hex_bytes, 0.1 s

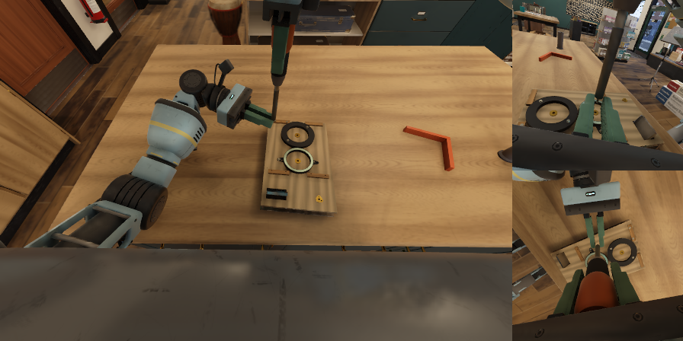R 44 177 344, -2 100 0, 27 1 96, 37. L 34 329 347, 91 16 -37, -38 0 -93, 11. Base. Camera 472, 0 86 51, 100 0 0

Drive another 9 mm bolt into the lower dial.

800800800800800800FF28017FA7F0800800800E6B800800800
